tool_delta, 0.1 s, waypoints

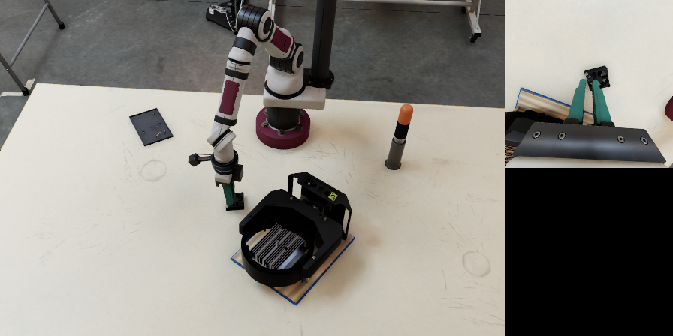R -65 1215 1017, 6 100 7, 25 -8 97, 12. Camera 1267, 0 73 68, 100 0 0

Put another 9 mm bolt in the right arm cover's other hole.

R500498500505503489500
